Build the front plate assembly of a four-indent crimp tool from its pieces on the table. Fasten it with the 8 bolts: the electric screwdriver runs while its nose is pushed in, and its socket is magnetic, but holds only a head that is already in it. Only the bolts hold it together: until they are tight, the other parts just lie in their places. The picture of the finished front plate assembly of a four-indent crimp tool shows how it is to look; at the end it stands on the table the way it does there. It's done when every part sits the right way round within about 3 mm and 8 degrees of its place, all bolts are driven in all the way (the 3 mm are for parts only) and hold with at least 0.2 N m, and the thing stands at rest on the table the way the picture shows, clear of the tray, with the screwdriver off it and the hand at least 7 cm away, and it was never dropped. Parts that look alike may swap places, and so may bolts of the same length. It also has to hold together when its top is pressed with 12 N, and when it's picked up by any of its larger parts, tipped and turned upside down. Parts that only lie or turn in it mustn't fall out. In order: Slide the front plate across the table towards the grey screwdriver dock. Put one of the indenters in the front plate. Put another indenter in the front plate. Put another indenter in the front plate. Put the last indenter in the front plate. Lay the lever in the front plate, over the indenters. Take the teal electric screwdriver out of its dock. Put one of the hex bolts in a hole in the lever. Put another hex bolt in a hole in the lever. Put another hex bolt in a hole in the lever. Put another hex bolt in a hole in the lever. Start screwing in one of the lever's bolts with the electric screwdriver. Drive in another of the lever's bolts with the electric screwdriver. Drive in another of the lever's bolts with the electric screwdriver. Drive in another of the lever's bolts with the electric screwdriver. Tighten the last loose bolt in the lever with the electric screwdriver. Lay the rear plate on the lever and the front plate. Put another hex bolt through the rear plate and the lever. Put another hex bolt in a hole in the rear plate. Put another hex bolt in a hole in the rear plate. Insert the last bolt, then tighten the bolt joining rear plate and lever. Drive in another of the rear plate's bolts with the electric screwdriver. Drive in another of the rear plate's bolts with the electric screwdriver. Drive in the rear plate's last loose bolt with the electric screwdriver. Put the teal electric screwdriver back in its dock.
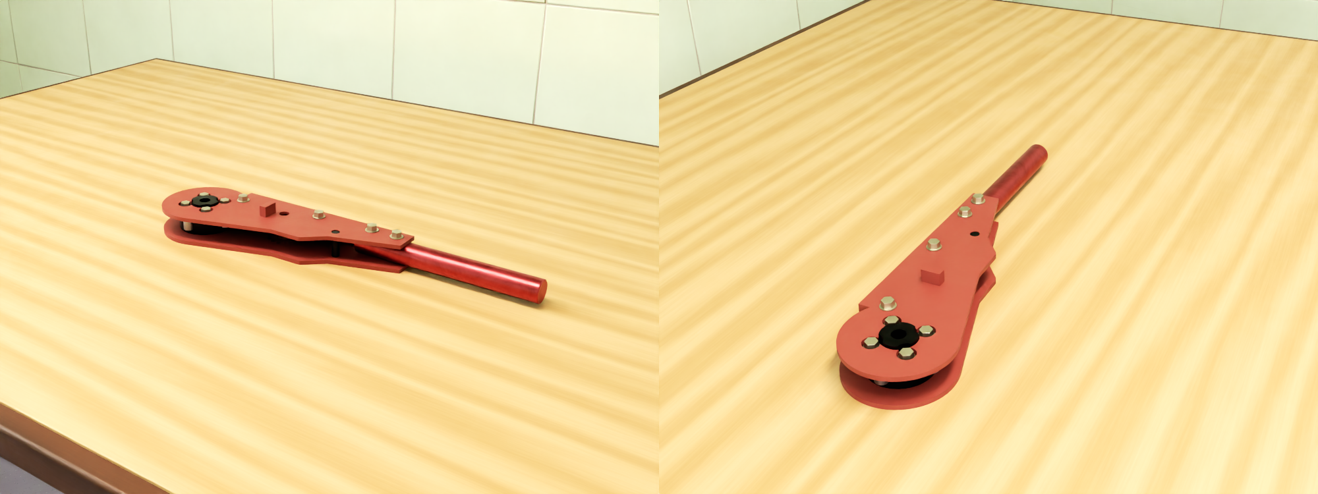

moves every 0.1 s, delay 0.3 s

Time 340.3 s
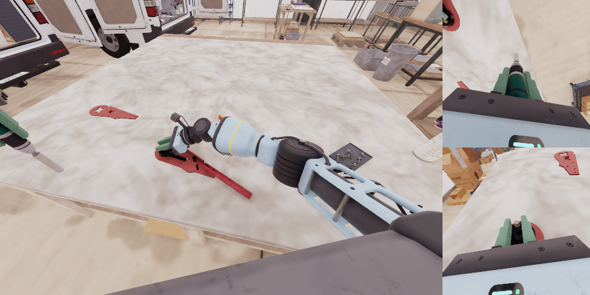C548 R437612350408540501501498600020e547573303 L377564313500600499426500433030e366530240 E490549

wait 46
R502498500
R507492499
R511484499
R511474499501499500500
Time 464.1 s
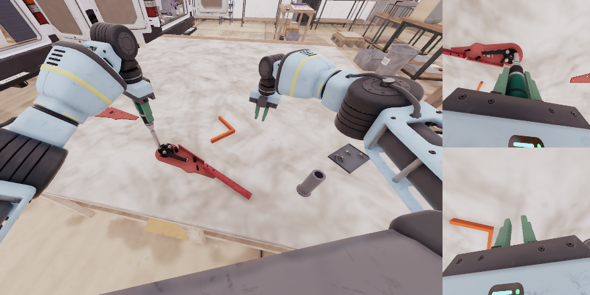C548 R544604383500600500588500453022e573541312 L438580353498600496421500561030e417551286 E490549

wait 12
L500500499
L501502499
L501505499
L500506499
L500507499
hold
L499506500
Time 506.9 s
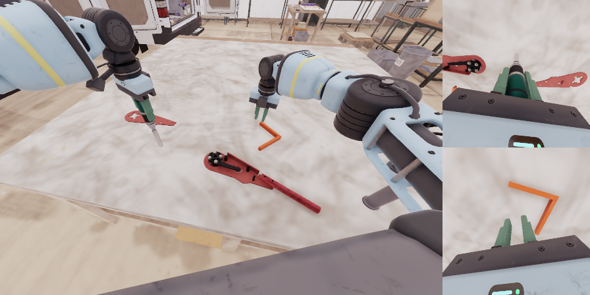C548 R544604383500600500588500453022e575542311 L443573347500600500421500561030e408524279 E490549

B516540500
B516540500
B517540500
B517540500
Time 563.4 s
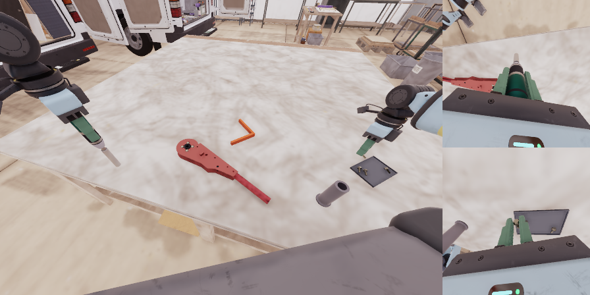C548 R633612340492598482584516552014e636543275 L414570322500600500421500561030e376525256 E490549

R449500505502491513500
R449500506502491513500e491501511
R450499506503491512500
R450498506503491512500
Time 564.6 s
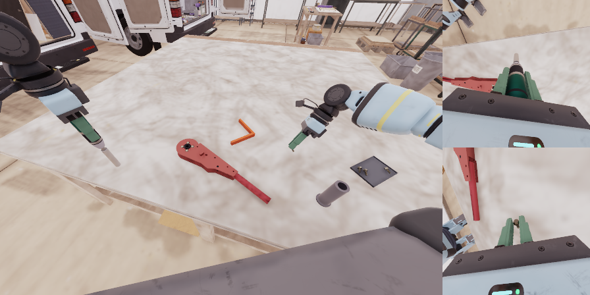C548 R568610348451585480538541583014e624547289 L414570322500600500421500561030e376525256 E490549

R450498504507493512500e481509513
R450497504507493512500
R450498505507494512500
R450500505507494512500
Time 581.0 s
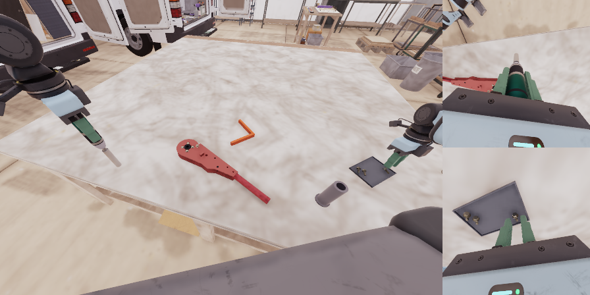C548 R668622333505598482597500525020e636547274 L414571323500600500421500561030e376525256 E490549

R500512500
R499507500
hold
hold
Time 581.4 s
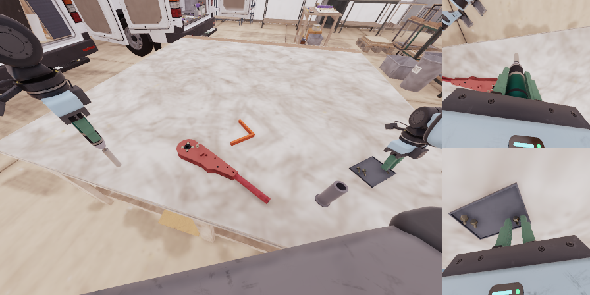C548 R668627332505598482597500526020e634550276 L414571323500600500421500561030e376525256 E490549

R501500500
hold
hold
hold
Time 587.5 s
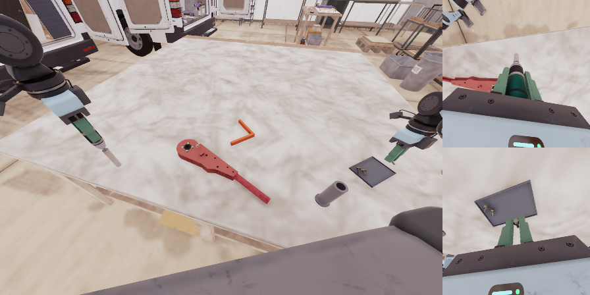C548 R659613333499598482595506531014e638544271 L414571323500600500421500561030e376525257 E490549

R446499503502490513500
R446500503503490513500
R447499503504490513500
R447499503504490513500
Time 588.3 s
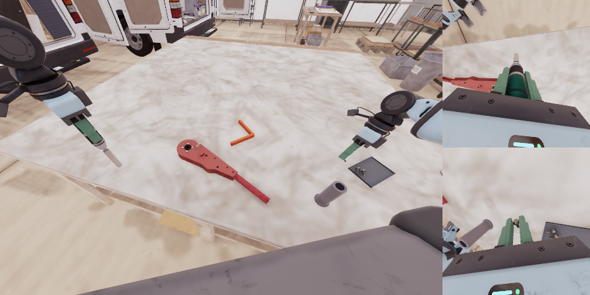C548 R613612336469594486573534560014e639545269 L414572323500600500421500561030e376525257 E490549

R449499504506491512500
R449500503507491512500
R449501503507492512500
R448500503508493512500e492503512
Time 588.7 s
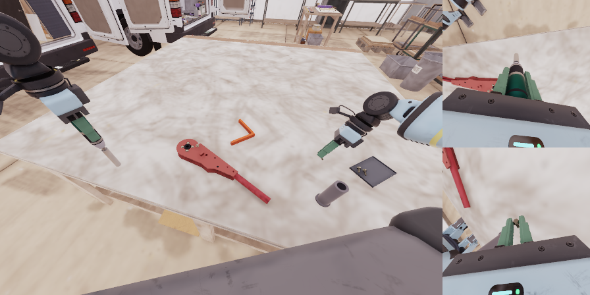C548 R592610337454588488557540572014e638544271 L414570323500600500421500561030e376525256 E490549

R448498502508492511500
R449498502508492511500
R450499502509493512500
R450500502509493512500
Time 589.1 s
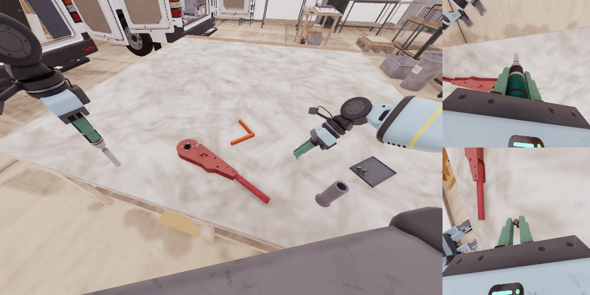C548 R569610338441580490541540582014e635546276 L414571323500600500421500561030e376525256 E490549

R450500502509494511500e486508516
R450500503510494511500
R451498504511494511500
R451498503510495511500
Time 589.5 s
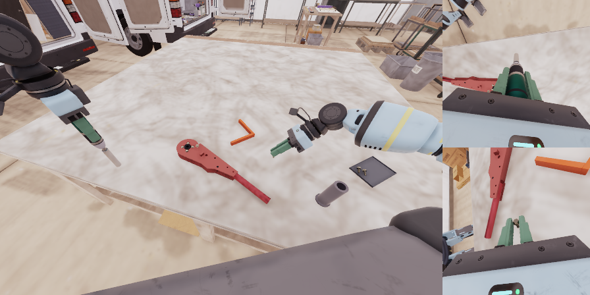C548 R547610339429570493525534591014e630550282 L414571323500600500421500561030e376525256 E490549

R451497502510495511500
R451497503511495511500
R451497505512496511500e476516515
R451497505511496510500
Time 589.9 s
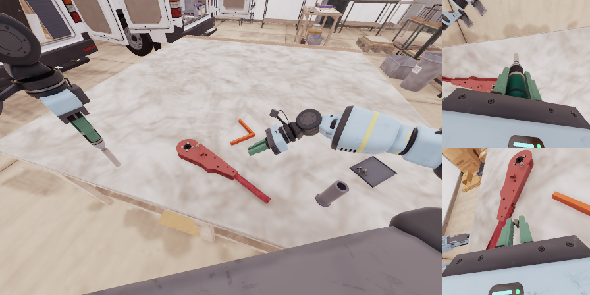C548 R525609341419559496512523597014e622555289 L414570322500600500421500561030e376525256 E490549

R454497504511497509500
R463502503509498508500
R474508501506498506500
R486514500503499503500
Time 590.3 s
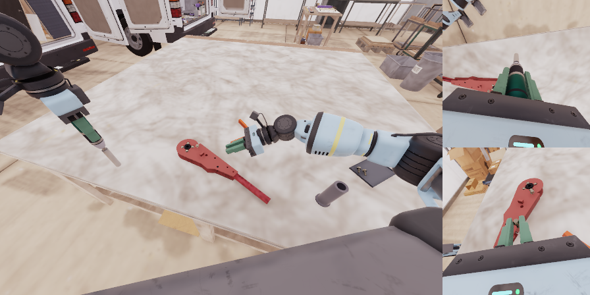C548 R504608343412547499503508600014e612562295 L414571323500600500421500561030e376525256 E490549

R495516500
R500511500
hold
hold
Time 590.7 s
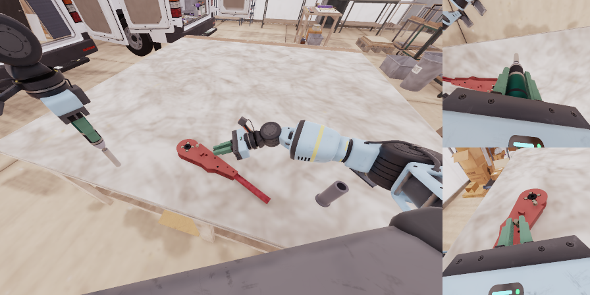C548 R494612343409540500500500600014e604571297 L414571323500600500421500561030e376525256 E490549

R500500500
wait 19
R500502499
R500504498
R499504498
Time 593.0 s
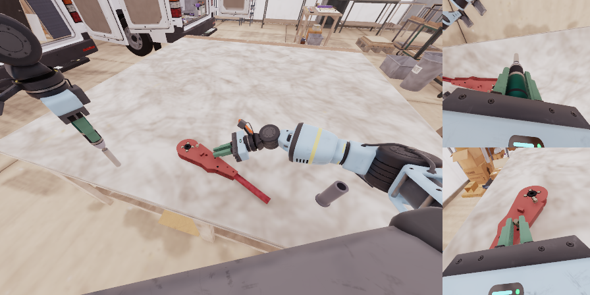C548 R494614343409540500500500600014e603572297 L414571323500600500421500561030e376525256 E490549

R499503499
R500503499
R501503499
R500502499
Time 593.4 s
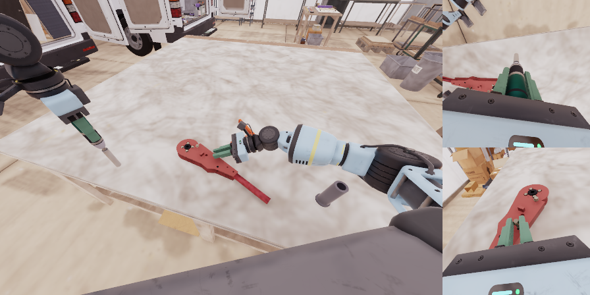C548 R494616343408540500500500600014e603573297 L414571323500600500421500561030e376525256 E490549

R500502500
R500503500
R500504500
R500506499
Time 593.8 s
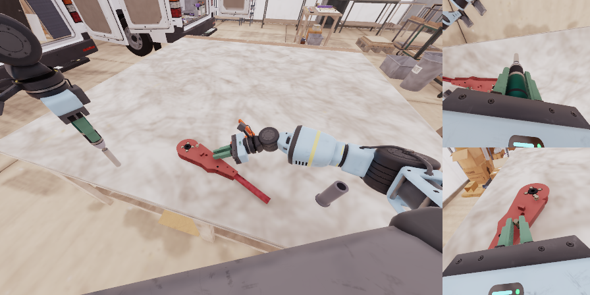C548 R494617342408540500500500600014e603574297 L414571323500600500421500561030e376525256 E490549

R500500500
R500500500500500499500
hold
hold
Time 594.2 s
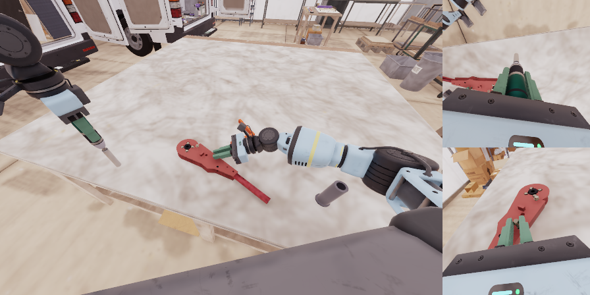C548 R494617343408539501500500600014e603575297 L414571323500600500421500561030e376525257 E490549

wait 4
R501501500
hold
R501501501
R500501501
hold
R498499500
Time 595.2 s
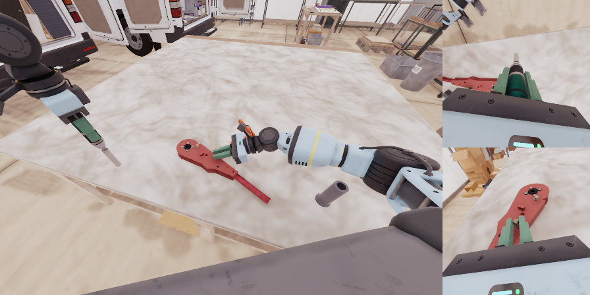C548 R494617343408540501500500600014e603574296 L414571323500600500421500561030e376525256 E490549

R499499499
hold
R500500499
hold
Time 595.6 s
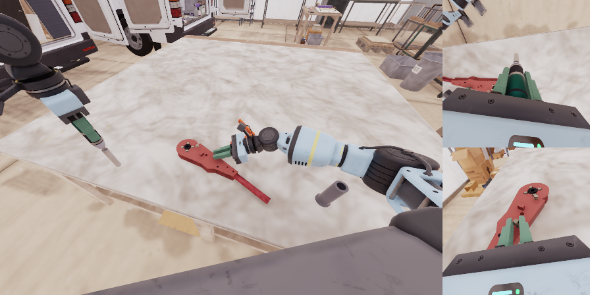C548 R494617343409540500500500600014e603574297 L414571323500600500421500561030e376525256 E490549

R501501499
hold
hold
R500501500
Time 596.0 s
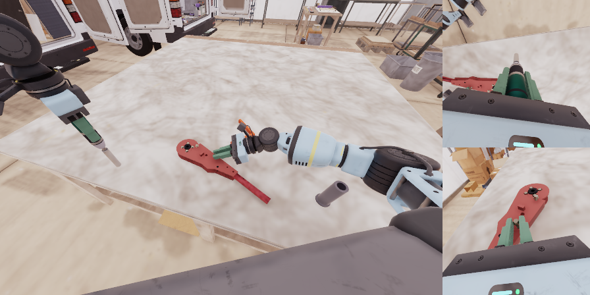C548 R494617342408540501501499600014e603574296 L414571323500600500421500561030e376525256 E490549

hold
R499501500
R499502500
R499503500
R500503499
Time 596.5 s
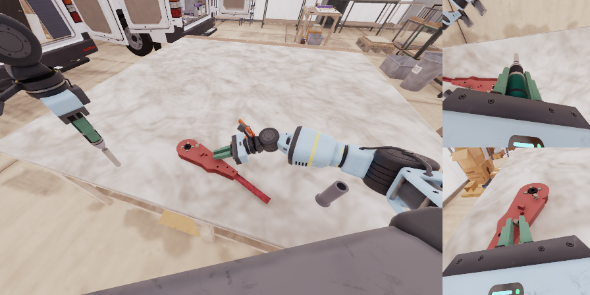C548 R494617342408540501500500600014e603574296 L414571323500600500421500561030e376525256 E490549

R500503499
R499503499
R499503499
hold
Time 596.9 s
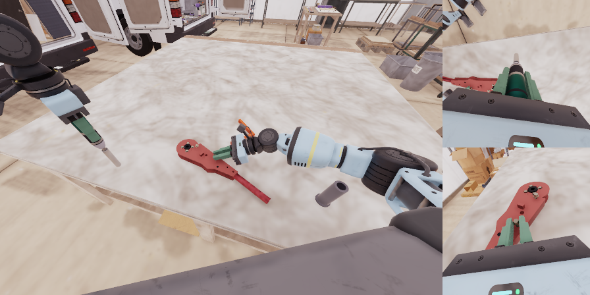C548 R494618342408540501500500600014e603575296 L414571323500600500421500561030e376525256 E490549

hold
hold
hold
hold
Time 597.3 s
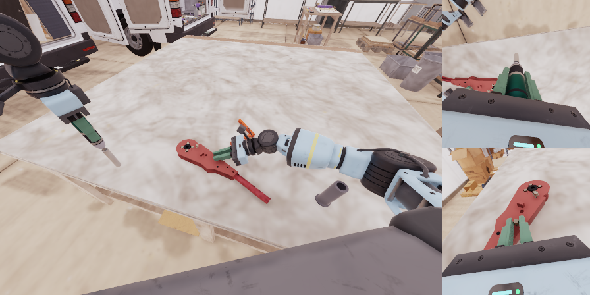C548 R494619342408540501501499600014e603576296 L414571323500600500421500561030e376525256 E490549

R499500499500500500515
R499500499500500500506
hold
hold
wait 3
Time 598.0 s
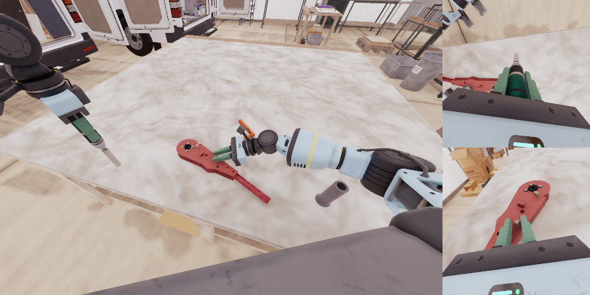C548 R494619342409540501501499600020e603576296 L414571323500600500421500561030e376525256 E490549

hold
hold
hold
hold
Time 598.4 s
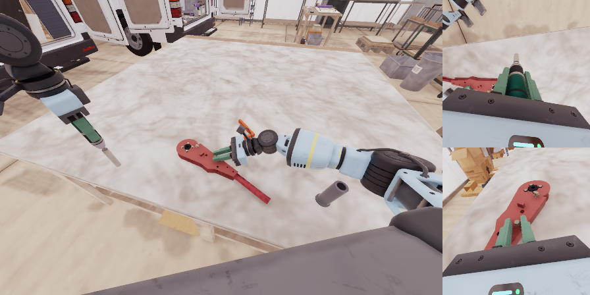C548 R494619342408540501501499600020e603576296 L414571323500600500421500561030e376525256 E490549

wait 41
R504496500
R509489500
R510481500506497498500
R507475499515493496500
R513478498523488494500
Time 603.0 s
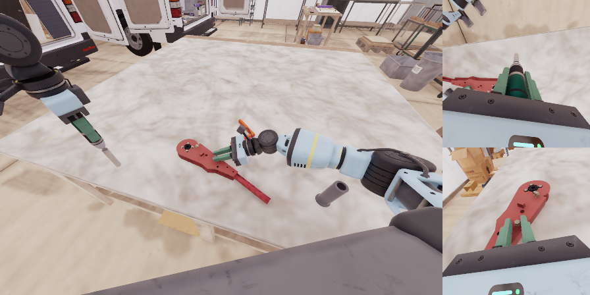C548 R495618342409540501501499600020e604574296 L414571323500600500421500561030e376525256 E490549

R525488497528485492503
R535496497530483491500e522485490
R539501495530481491495
R541502495529480491500
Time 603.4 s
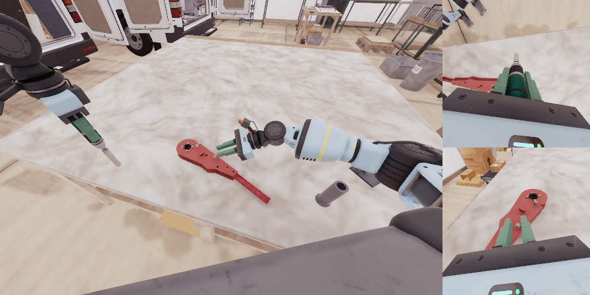C548 R499610342411545501490480597020e608569296 L414571323500600500421500561030e376525256 E490549

R542503494528480491500
R542502495528479491500
R543503495527477491500
R542502495526476491500e518489485
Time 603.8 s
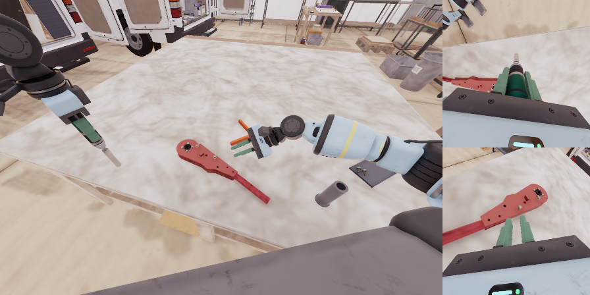C548 R515610340418557500461444573018e618564290 L414571323500600500421500561030e376525256 E490549

R542502495526476491503
R542501495525475491500
R543501496524474491496
R543501496523473491500
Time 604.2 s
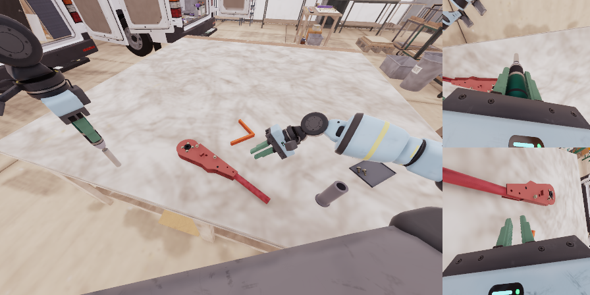C548 R534610338426568500435429528018e627560283 L414571323500600500421500561030e376525256 E490549

R543501496522472490500
R542501495521471490500
R542501495520471491500
R542501496519470491500
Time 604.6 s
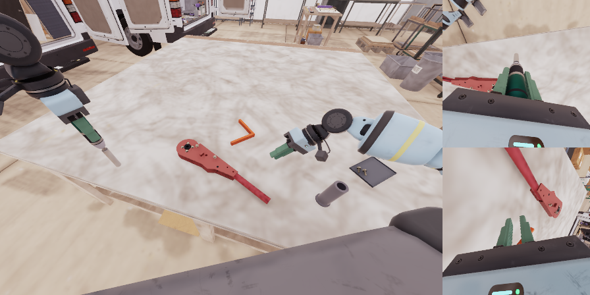C548 R552611336436577501425438476017e634556275 L414571323500600500421500561030e376525256 E490549

R542502495518469491503
R542502495517469491500
R543502495517469491495
R542501496515468491500
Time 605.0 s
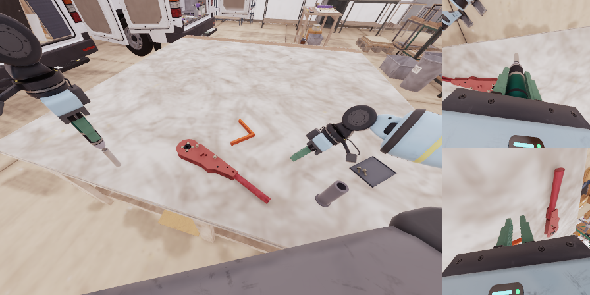C548 R570611334448585500439463430017e639553268 L414571323500600500421500561030e376525256 E490549

R543501496514467490500
R543501496513467490500
R544501496512466491500
R543500496510466491500
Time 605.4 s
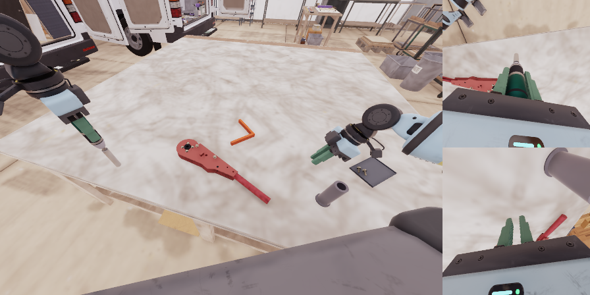C548 R589612332460592500476490403015e642549262 L414571323500600500421500561030e376525256 E490549

R542499495509466491503
R542500495508465491500
R542501495507465490496
R543501495506465490500
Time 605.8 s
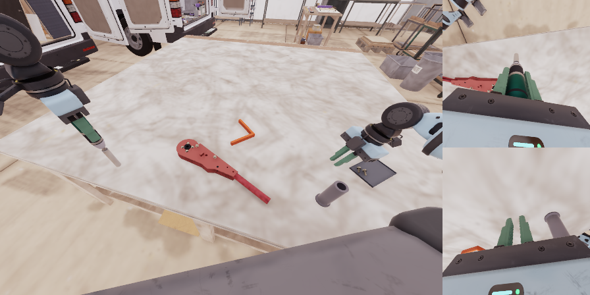C548 R608612330473596500526508404015e644547257 L414571323500600500421500561030e376525256 E490549

R544501495505465491500
R541502495503465491500
R537504496502467491500
R528510497501475494500
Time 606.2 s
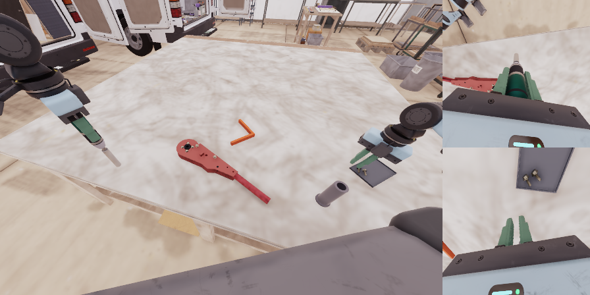C548 R626612327487599500572510431013e646544252 L414571323500600500421500561030e376525256 E490549

R518518498501486497503
R509522499500494498500
R503521499500499499496
R501514500
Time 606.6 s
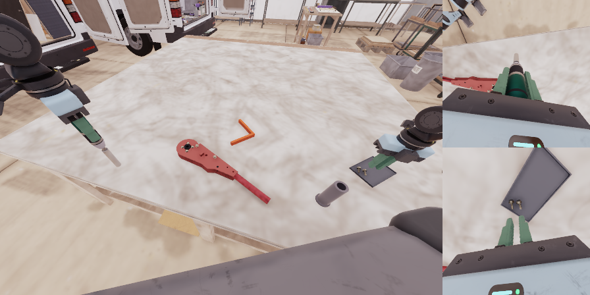C548 R642614326498600500596502471013e646543250 L414571323500600500421500561030e376525256 E490549

R500505500
hold
hold
hold
